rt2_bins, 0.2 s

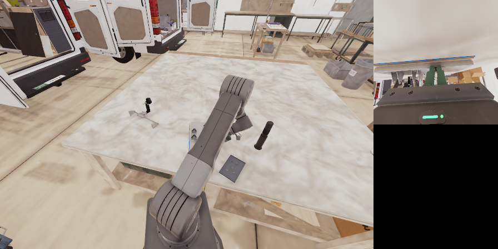R 509 -258 30, 14 78 -62, -98 17 0, 6. Base. Camera -86 -14 735, 73 -10 -68, -13 -99 0

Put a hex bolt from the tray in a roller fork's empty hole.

0 128 128 128 128 128 128 208 128 128 128
